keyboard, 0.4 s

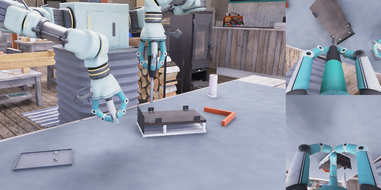R -81 303 809, 25 96 13, -25 -7 97, 11, tips 0 -14 132, 11 7 132, -11 7 132. L 35 165 1005, 0 100 0, 8 0 -100, 25, tips 0 20 146, 18 -11 146, -18 -10 145. Base. Camera 389, 0 26 96, 100 -1 0

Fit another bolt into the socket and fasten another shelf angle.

R> a42 r1 s28 i2 e26 j7 middle 0 -1 0 L> x15
